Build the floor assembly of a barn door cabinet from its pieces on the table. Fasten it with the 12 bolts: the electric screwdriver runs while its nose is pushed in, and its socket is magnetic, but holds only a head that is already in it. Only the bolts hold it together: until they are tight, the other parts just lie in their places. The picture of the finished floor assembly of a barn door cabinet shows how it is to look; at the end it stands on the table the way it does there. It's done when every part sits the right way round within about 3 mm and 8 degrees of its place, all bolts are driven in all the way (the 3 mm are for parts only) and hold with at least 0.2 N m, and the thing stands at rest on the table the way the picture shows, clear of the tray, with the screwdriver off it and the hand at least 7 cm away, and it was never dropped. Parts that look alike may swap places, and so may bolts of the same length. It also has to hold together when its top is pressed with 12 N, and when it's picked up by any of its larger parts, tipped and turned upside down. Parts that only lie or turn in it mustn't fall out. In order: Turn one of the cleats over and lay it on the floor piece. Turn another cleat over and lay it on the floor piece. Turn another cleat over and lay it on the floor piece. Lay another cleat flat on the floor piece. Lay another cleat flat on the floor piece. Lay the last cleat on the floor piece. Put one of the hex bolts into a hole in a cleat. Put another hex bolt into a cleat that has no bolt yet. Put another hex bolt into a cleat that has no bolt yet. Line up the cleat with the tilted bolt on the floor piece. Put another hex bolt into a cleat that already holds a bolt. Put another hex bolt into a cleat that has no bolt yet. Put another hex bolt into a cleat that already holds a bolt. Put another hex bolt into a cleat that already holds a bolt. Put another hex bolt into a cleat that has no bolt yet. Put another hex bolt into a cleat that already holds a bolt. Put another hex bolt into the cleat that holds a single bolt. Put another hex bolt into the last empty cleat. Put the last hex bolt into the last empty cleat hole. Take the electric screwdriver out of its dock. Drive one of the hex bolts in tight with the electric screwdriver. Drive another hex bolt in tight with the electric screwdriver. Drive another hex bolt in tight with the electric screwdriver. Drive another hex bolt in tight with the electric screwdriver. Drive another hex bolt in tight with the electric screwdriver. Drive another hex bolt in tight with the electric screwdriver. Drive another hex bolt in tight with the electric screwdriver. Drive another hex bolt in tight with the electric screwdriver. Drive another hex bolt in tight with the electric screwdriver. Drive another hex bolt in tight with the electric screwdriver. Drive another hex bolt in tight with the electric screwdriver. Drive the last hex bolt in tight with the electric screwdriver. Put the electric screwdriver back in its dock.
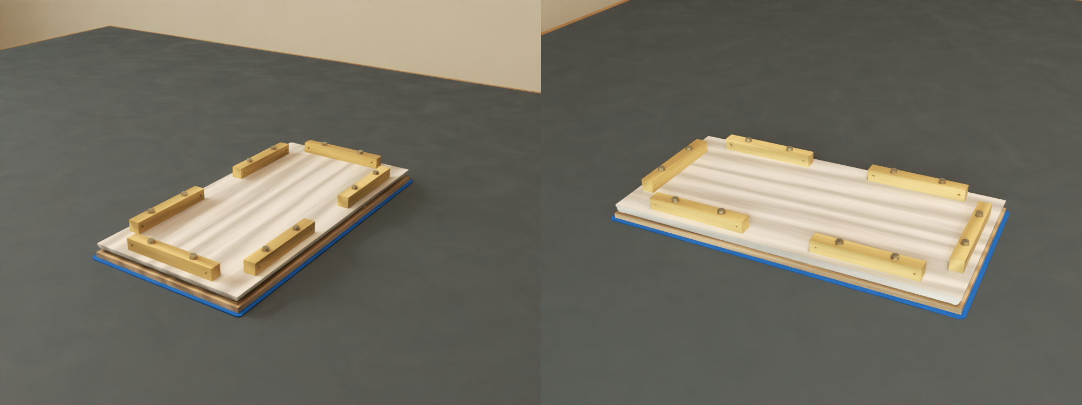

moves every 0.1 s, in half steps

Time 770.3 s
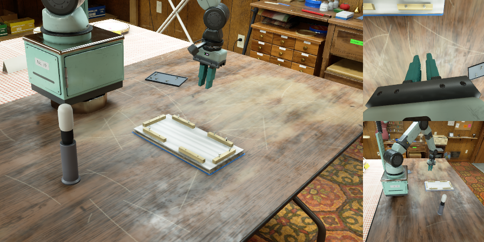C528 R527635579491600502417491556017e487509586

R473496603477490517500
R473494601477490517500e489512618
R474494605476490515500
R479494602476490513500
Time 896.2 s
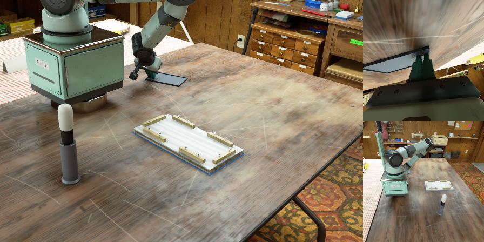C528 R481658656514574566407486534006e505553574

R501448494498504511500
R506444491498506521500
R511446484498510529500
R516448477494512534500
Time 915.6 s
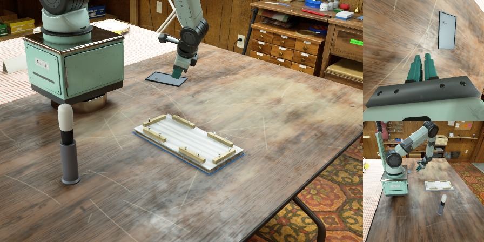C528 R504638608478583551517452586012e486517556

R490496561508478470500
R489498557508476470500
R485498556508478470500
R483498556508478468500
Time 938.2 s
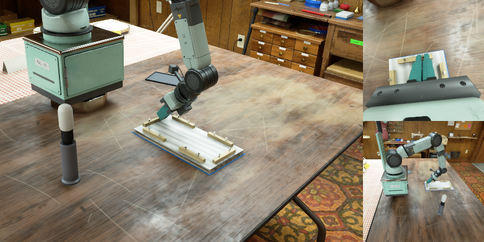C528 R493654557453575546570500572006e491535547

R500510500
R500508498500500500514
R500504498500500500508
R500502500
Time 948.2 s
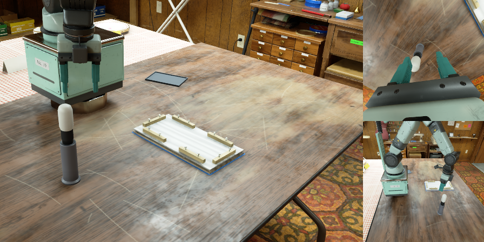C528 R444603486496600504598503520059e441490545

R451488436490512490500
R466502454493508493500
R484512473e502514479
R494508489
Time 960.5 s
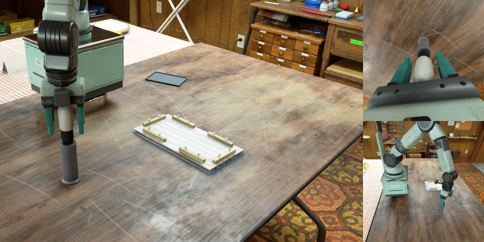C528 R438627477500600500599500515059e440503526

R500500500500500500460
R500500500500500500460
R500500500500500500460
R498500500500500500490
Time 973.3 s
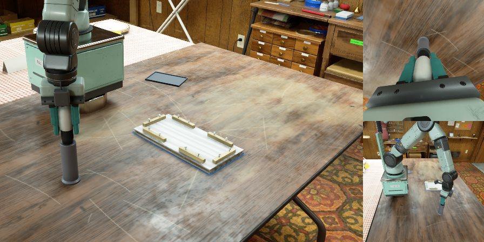C528 R438626477501600500599500515035e440503527

R500456500
R502434502
R500418502
R500404502
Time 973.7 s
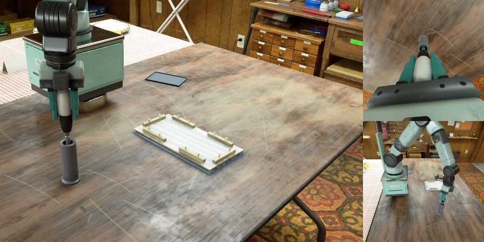C528 R438614477500600500599500515035e439497534

R505402505
R514406520500496500500
R526428538500490502500
R543458563502480502500
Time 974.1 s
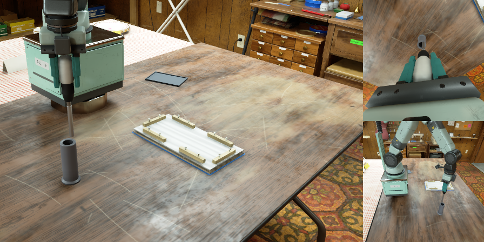C528 R440596481500600500598500518035e436488546

R554488579502474500500
R558504586500472500500
R560510586500470500500
R558516586500470500500
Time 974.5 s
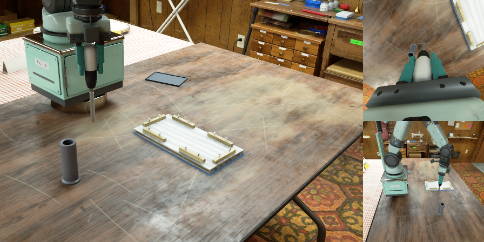C528 R450595496500600500594500534035e436483557

R558520588502470498500
R558520586502472498500
R558518588502472500500
R556514587500472500500
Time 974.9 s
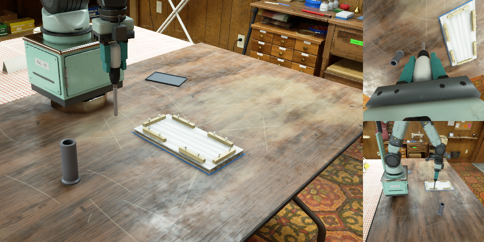C528 R462600514500600500585500553035e437481564

R559514590500470500500
R558516588500470500500
R559520590502472500500
R555526585502474500500
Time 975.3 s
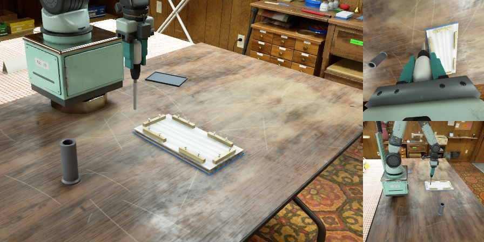C528 R476604535500600500570500572035e441480570

R552534577500474498500
R538542560500478498500
R524546540500486500500
R514542520
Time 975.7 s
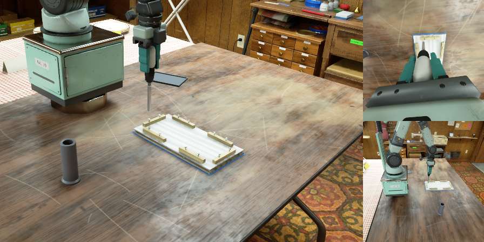C528 R484612548500600500558500581035e449483570

R507532505500498500500
hold
hold
R500498500
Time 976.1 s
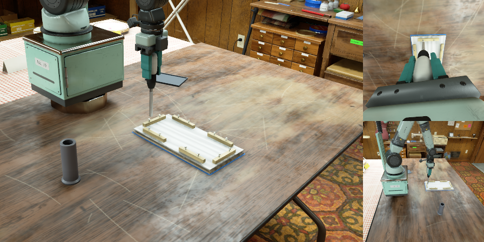C528 R485617549500600500557500582035e453485569

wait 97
R498500500
R495504503
R491508506
R493508505
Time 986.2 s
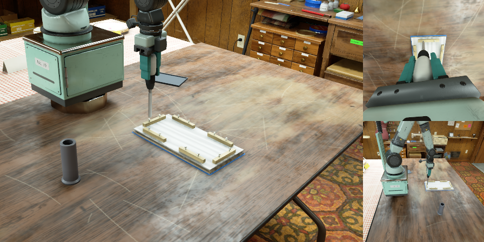C528 R484617549500600500557500582035e454486568

R497506505
R498504502
R498502500
hold
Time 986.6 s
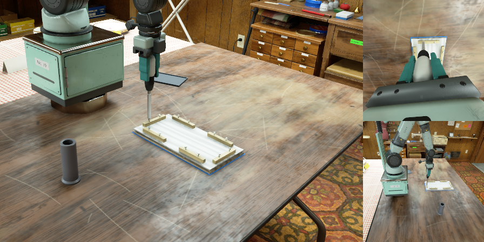C528 R483619550500600500557500582035e454486568

R500500500
hold
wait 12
R500502498
hold
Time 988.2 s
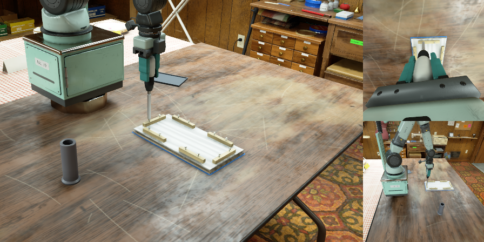C528 R483619550500600500557500582035e455486568

R500502500
hold
R500504502
hold
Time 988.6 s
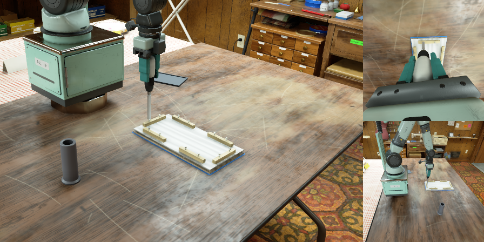C528 R484620550500600500557500582035e455486568

R500506502
R498506500
R498508500
hold
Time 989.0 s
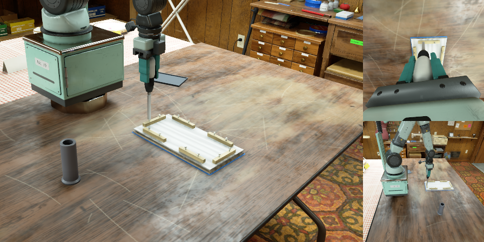C528 R483620550501600500557500582035e455487567

hold
hold
hold
hold
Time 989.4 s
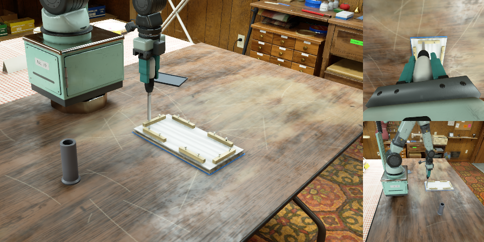C528 R484620550501600500557500582035e455487567

hold
hold
hold
hold
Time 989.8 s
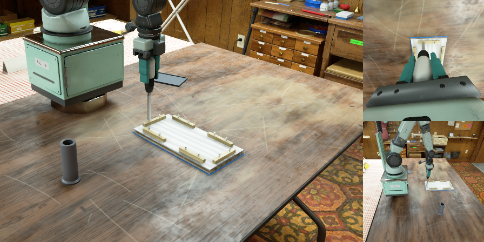C528 R483620550501600500557500582035e455487567

hold
hold
hold
hold
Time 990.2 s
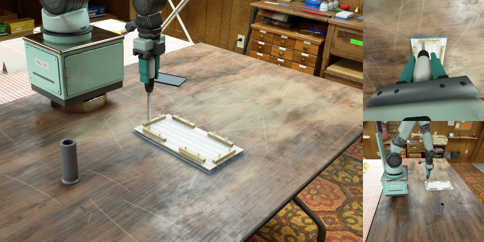C528 R483620550501600500557500582035e455487567

hold
hold
hold
hold
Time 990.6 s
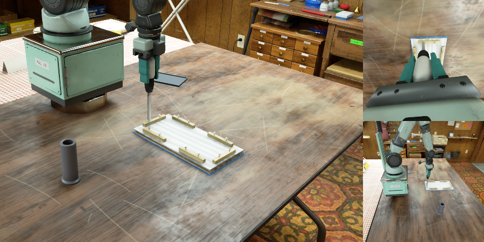C528 R483620550501600500557500582035e455487567

hold
hold
hold
hold
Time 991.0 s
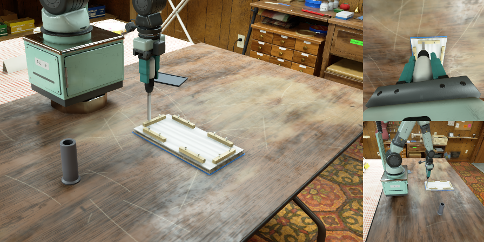C528 R483620550501600500557500582035e455487567

hold
hold
hold
R498506500
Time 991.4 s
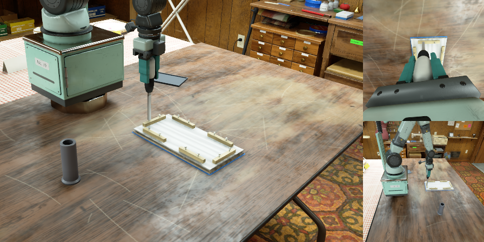C528 R483620550501600500557500582035e455487567

R498508500
R498510500
R500512500
hold
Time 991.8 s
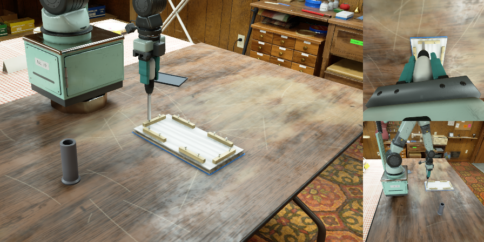C528 R484621550501600500557500582035e456487567

hold
hold
hold
hold
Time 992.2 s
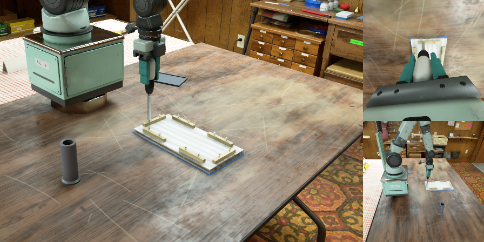C528 R484621550500600500557500582035e456487567

hold
hold
hold
hold
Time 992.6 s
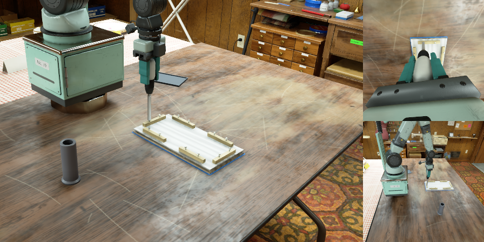C528 R484621550500600500557500582035e457487566

hold
hold
hold
hold
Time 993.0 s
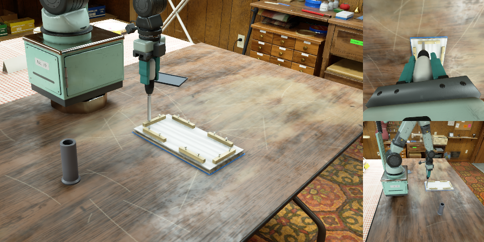C528 R484621550501600500557500582035e457487566

hold
hold
hold
hold
